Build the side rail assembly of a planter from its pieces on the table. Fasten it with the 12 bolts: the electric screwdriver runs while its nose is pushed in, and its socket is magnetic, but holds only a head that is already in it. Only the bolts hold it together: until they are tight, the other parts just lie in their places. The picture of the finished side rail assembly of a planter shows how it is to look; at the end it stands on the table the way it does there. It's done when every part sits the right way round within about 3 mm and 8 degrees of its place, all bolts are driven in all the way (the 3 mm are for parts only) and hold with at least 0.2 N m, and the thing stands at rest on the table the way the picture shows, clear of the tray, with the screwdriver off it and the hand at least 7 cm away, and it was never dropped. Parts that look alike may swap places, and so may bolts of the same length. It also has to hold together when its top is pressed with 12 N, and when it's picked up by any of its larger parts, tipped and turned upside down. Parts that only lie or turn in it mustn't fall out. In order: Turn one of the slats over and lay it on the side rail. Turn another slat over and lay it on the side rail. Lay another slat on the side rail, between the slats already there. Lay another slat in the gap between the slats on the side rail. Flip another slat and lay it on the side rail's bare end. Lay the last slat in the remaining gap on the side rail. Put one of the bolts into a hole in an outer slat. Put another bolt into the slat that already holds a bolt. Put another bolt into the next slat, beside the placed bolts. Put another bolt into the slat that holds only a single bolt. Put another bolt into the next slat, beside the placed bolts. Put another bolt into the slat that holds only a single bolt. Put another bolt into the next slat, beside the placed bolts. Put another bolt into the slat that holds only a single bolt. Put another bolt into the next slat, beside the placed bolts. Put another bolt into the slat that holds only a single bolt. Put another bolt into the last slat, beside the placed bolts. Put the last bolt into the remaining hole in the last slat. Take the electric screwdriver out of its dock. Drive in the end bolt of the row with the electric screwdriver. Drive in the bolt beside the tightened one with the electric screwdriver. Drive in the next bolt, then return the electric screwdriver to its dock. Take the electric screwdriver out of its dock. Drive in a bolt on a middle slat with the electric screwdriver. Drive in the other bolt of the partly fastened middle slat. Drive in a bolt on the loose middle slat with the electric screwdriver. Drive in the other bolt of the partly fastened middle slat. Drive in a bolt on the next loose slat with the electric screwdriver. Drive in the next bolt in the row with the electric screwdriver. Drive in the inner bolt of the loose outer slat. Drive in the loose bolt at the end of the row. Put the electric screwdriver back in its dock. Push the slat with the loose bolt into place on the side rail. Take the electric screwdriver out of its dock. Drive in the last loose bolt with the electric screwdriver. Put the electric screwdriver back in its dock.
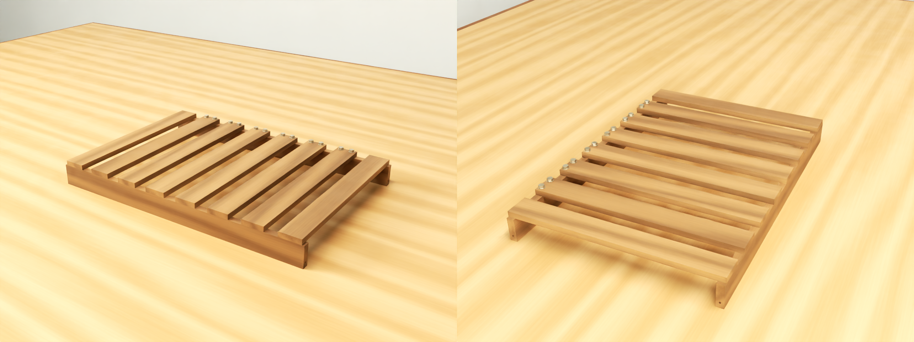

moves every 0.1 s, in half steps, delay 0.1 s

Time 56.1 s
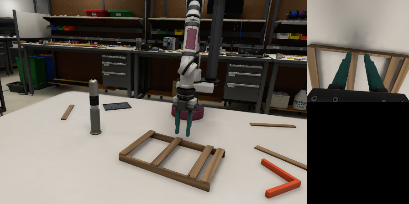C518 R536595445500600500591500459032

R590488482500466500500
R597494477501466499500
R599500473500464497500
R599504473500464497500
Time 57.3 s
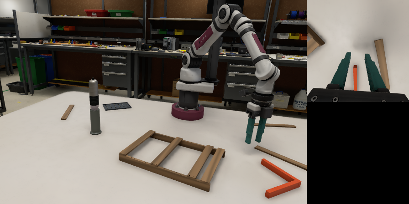C518 R603596430499600501591501542034

R593520482499466496500
R583524483499470499500
R568526485499474499500
R549528487499480496500
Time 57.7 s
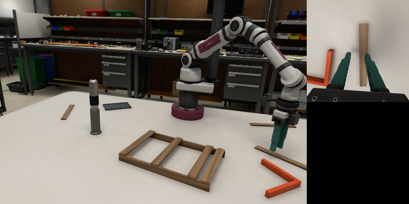C518 R618601427498600501581501559034

R535530490499486496500
R518524493
R507516496
R501510499
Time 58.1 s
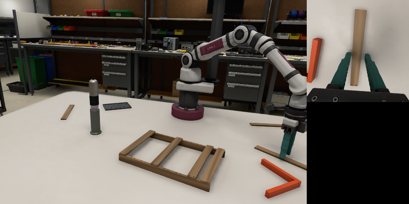C518 R623606426500600501577500563034

hold
hold
hold
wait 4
R500504497
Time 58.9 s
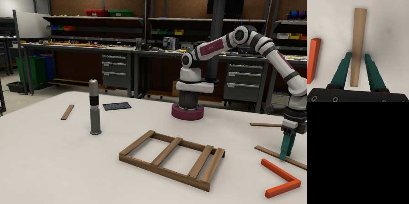C518 R623606425500600500577500563034

R500510494500500500497
R500508494500500500509
hold
hold
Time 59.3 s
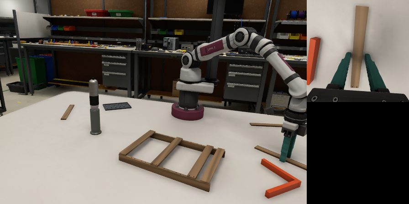C518 R623608425500600500577500563031

R500500500500500500497
hold
hold
hold
R499500501500500500497
